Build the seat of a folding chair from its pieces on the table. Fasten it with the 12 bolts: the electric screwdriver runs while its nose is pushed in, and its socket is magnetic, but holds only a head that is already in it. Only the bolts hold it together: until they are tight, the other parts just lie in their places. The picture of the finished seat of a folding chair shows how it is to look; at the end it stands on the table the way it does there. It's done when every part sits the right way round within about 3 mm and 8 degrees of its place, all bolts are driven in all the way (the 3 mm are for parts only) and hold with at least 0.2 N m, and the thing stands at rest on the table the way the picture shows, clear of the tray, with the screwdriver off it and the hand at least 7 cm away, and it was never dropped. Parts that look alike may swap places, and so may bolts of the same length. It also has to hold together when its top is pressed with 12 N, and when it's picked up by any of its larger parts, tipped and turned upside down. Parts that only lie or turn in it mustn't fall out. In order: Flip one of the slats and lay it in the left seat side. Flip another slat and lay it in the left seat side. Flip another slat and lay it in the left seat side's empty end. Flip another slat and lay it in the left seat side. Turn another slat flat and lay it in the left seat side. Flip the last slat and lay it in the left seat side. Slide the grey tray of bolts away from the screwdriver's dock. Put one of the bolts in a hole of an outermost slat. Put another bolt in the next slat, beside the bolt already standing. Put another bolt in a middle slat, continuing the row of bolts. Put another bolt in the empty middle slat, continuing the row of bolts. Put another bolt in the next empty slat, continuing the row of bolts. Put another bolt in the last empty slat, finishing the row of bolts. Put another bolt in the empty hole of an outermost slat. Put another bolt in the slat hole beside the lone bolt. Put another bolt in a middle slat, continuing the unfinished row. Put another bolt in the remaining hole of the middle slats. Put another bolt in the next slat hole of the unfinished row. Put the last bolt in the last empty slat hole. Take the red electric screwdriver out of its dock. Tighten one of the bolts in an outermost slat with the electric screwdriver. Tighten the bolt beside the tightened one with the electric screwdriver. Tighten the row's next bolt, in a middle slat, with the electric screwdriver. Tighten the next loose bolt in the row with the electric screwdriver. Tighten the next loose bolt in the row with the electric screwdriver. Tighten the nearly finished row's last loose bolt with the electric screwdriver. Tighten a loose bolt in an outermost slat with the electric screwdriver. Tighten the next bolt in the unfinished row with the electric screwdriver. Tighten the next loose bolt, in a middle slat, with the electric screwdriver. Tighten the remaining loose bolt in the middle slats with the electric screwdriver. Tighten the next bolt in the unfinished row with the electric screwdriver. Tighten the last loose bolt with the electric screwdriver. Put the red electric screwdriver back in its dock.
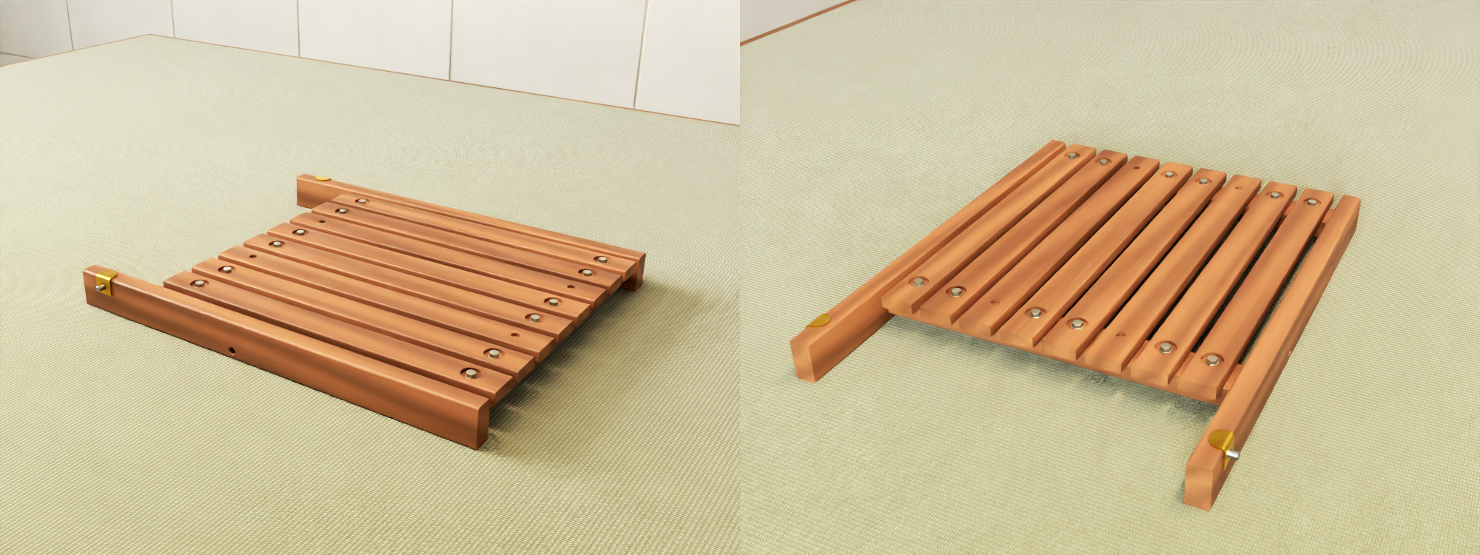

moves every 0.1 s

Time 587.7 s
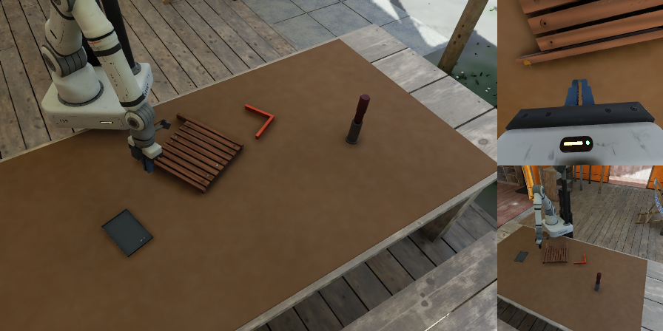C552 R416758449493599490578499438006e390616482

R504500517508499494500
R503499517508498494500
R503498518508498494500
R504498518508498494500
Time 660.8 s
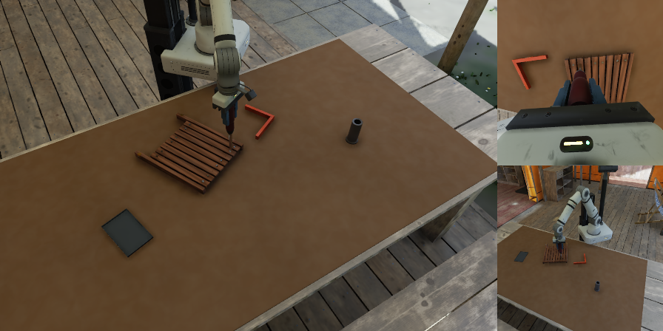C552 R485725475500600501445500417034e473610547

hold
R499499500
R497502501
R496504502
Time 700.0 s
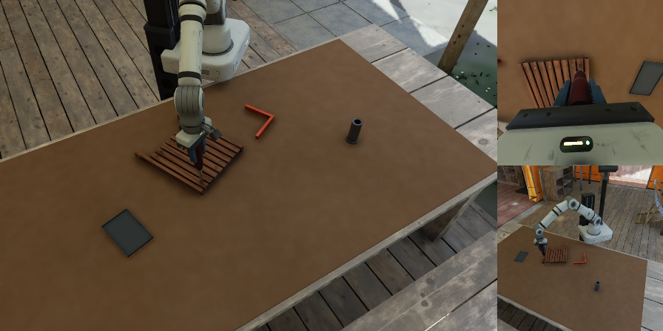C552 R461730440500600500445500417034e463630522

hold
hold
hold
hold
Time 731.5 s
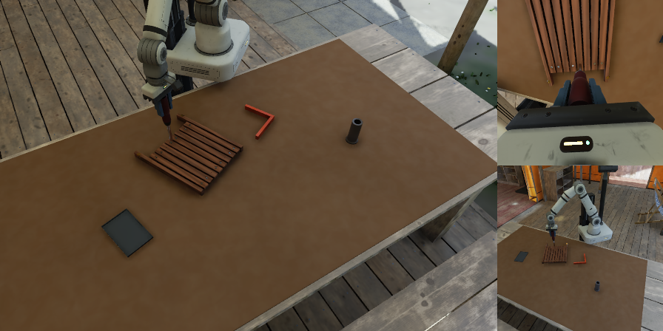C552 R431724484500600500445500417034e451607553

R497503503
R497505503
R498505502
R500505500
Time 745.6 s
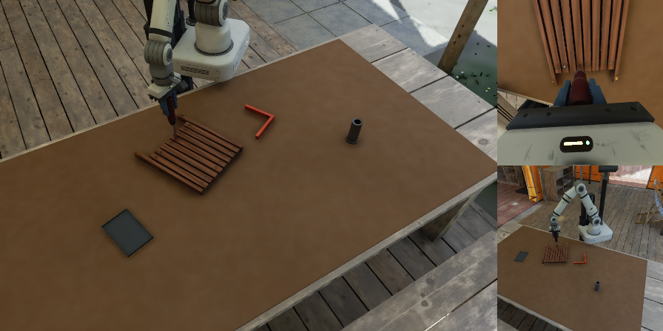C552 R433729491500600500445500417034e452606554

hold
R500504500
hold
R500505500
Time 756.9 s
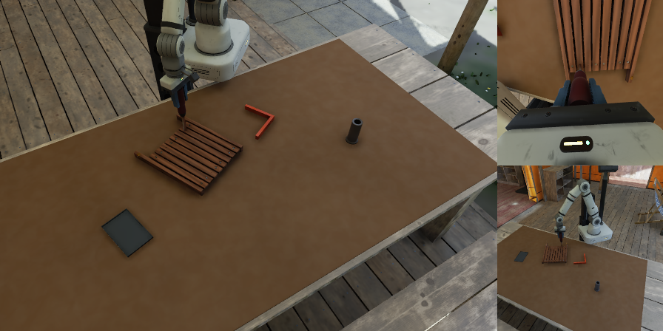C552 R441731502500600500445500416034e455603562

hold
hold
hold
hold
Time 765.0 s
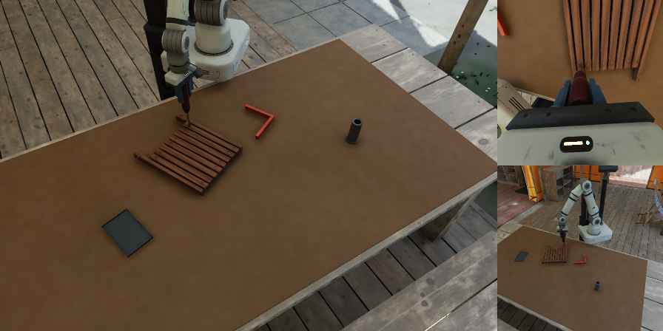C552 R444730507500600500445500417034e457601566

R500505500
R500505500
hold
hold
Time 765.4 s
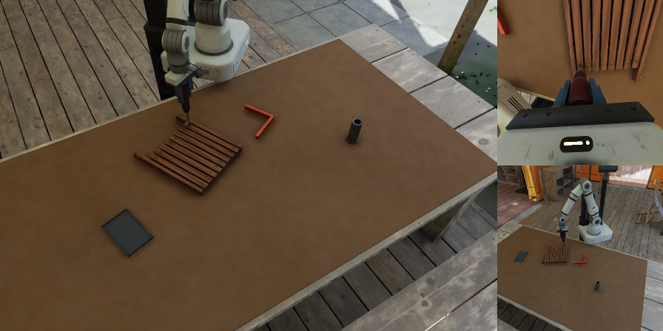C552 R444731507500600500445500416034e457601566

hold
R500506500
hold
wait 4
R498504496503500498500
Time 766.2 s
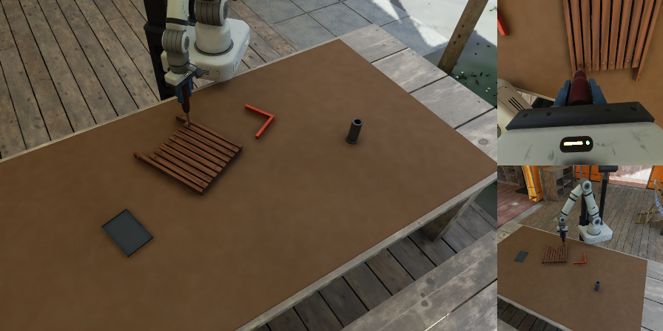C552 R444731507500600501445500417034e457601565

R494501490507500495500
R490501483512500492500
R488503480514500491500
R487505480514500490500
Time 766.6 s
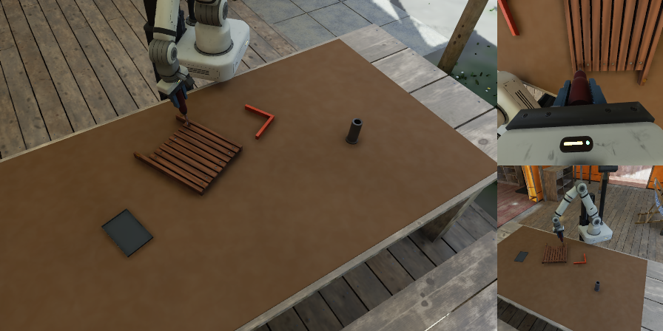C552 R440730501510598518446520418034e452607554

R486507481513500490500
R488506484511500492500
R492504488508500495500
R498499494503500498500
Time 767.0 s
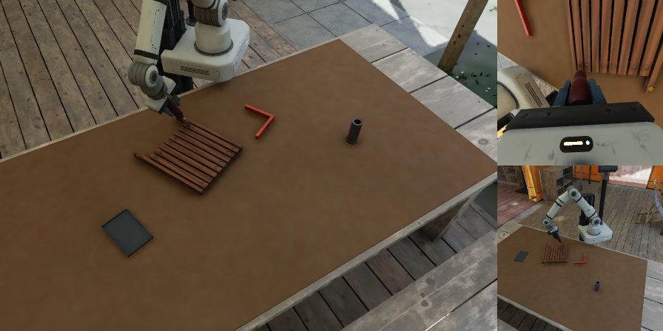C552 R436732495522591535450542424034e445617539

R503493499499500501500
R514487506494500504500
R527483511490500506500
R538483511491500506500
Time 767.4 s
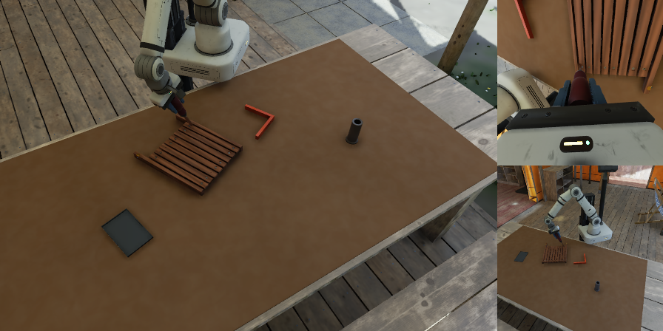C552 R442728496518594528448533421034e450611547

R544485506494500504500
R548488501496500503500
R551488500496500502500
R552487500496500502500
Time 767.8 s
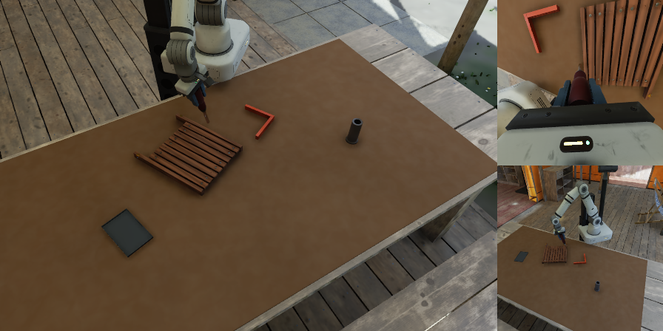C552 R461723498512597520447524419034e460605556

R552487500497500502500
R551487501497500502500
R551487501496500502500
R551487502496500502500
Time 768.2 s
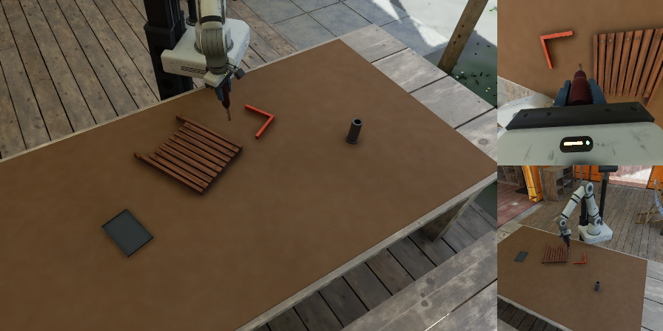C552 R483718499508599515446517418034e469602562

R552487501496500501500
R552488501497500501500
R553487501497500502500
R553487500496500502500
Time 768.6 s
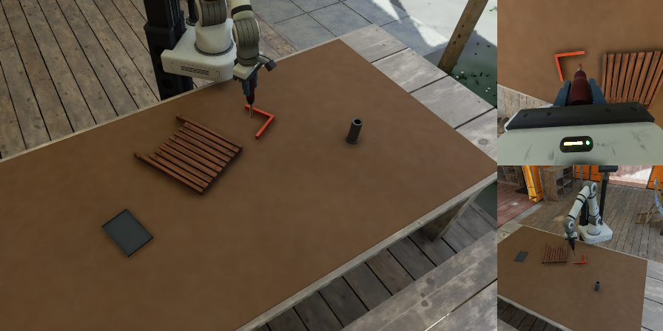C552 R505713499505599510445511417034e476601566

R553487499496500502500
R551488500497500502500
R550490501497500502500
R551491501497500501500
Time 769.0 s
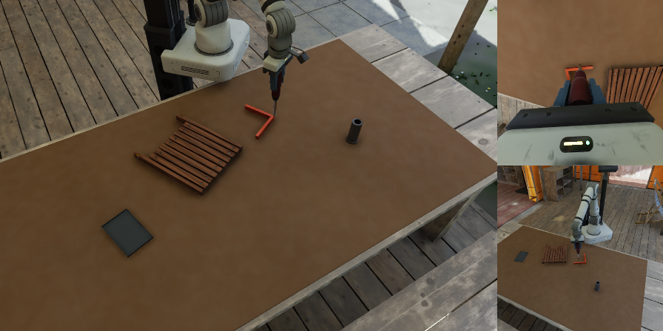C552 R527708499501600504445504416034e484603566

R551492500498500501500
R552494498498500501500
R553495497
R552496498499500500500
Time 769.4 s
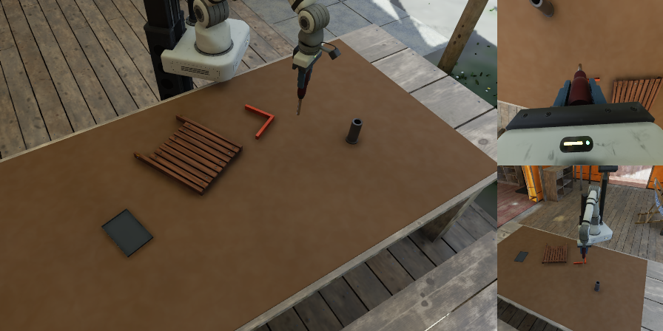C552 R549706499499600501445500416034e495607562

R552497498
R552498497
R552499496
R551499496
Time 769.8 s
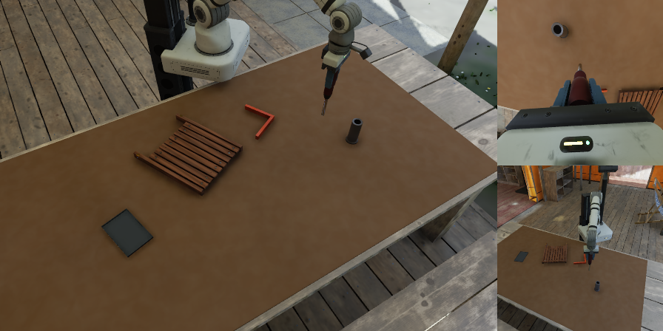C552 R571705498499600501445500417034e508615557

R550498496
R550498497
R548499497
R540500498
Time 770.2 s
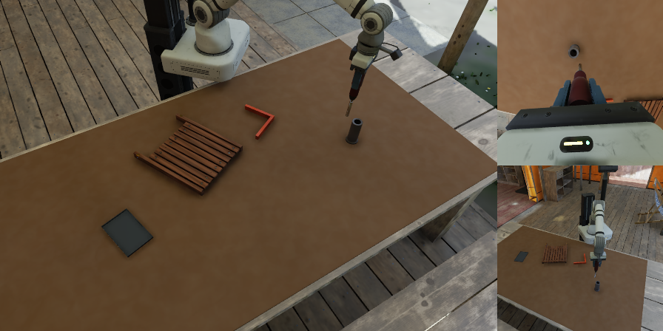C552 R593705496499600501445500417034e521627553

R530500498
R516499499
hold
R500498500
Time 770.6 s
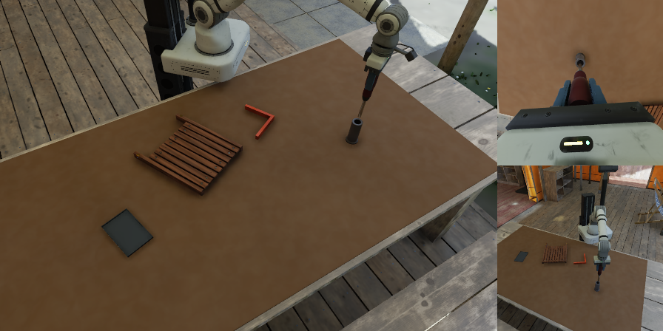C552 R601705496499600501445500416034e527633551

hold
hold
hold
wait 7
R499503500
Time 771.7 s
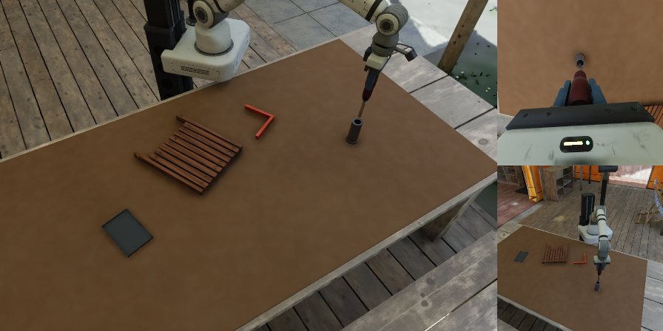C552 R601705496499600501445500416034e527633551

R499511500
R499520501
R499526501
R500530500
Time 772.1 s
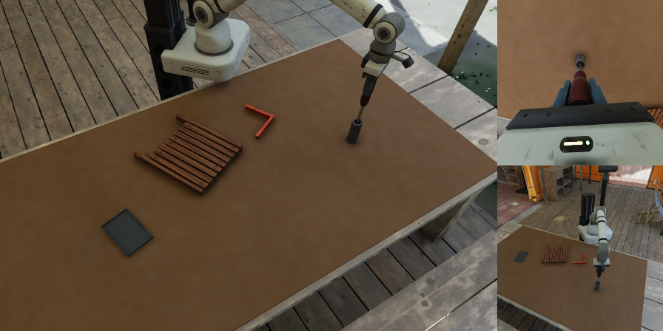C552 R601713496499600501445500416034e528635550

R500531500
R499531500
R499528500
R499523500
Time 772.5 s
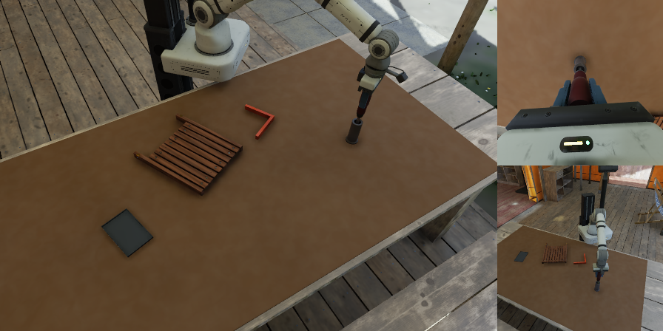C552 R601725496499600501445500416034e530638549

R500517500
R500513501
R500511501
R500508500
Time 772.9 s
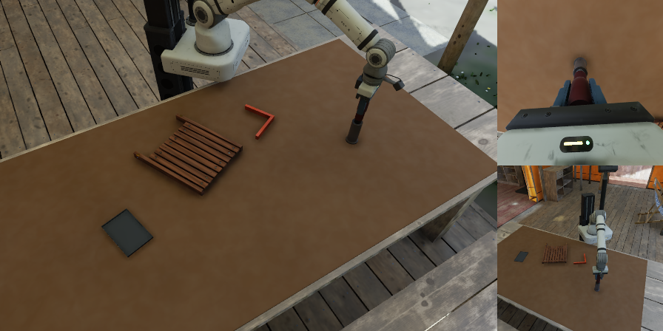C552 R601733496499600500445500416034e531641548

hold
R500499500
hold
hold
R500500500499500500514
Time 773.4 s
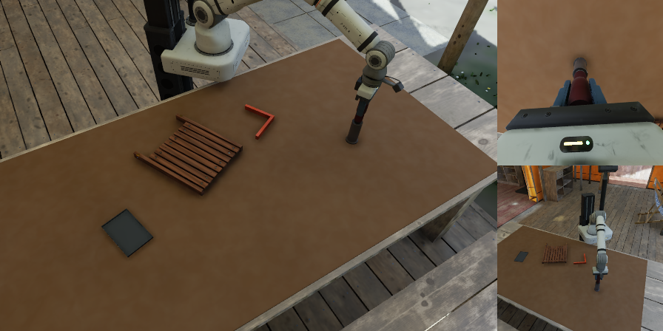C552 R601734496499600501445500416034e532641547

R500500500499500500512
hold
hold
hold
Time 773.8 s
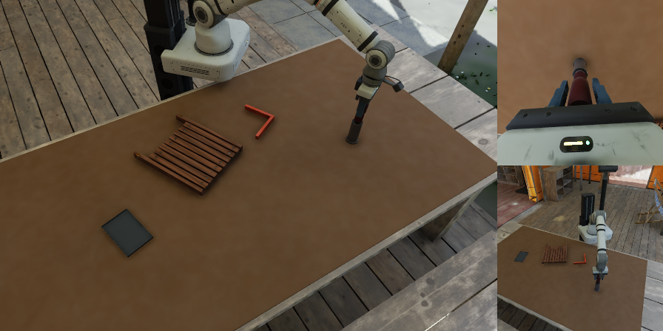C552 R601734496499600500445499416046e532641548

hold
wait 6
R500495500500500500504
R500486500
R499476500
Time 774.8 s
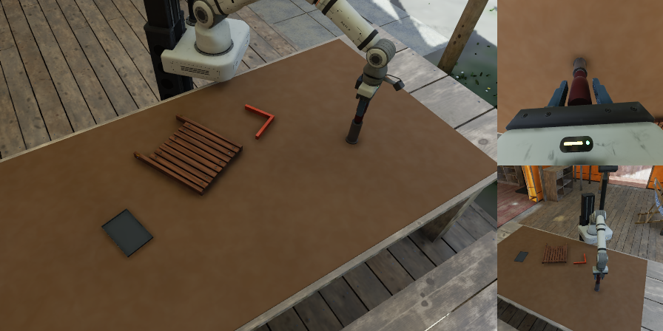C552 R601732496499600500445499416050e531640548

R500467500
R500461500
R500459501
R500461501
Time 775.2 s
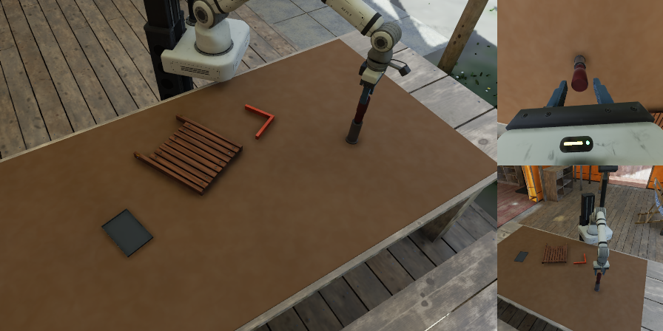C552 R601717496499600500445499416050e528635550

R500469500
R500479499
R500489499
hold
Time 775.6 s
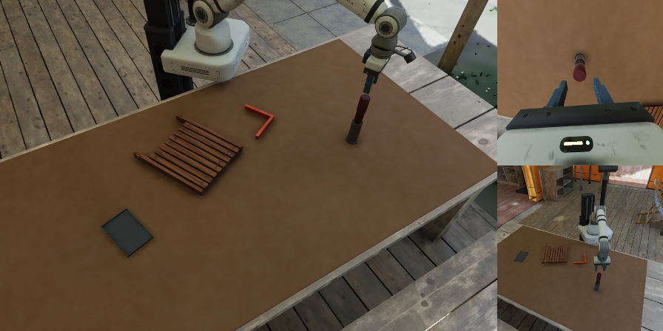C552 R601707496499600500445499416050e527633551

hold
hold
hold
hold
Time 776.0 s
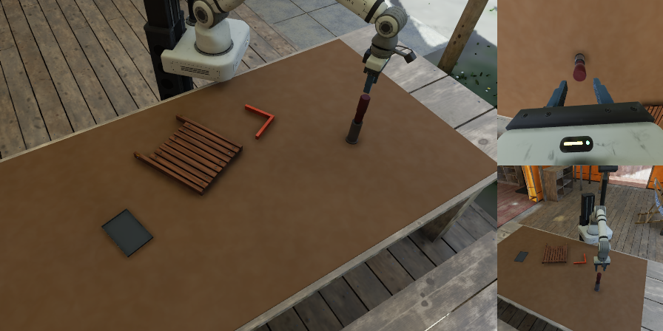C552 R601707496499600500445499416050e527634551

hold
hold
hold
hold
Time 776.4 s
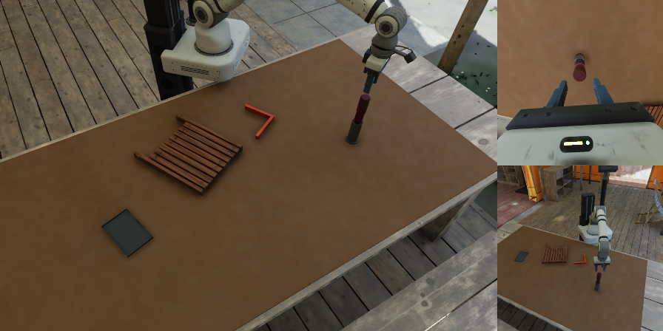C552 R601707496499600500445499416050e527634551

done
